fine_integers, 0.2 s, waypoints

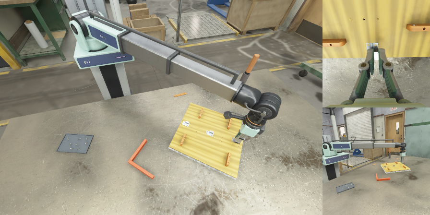R 820 585 67, 0 -1 -100, -75 66 -1, 7. Base. Camera 1029 167 670, -61 16 -77, 26 96 -1
81963,58510,6714,12963,-28581,143,738,0,0,0

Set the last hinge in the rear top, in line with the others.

82454,59902,5013,12739,-28637,8,623,1,-2,0
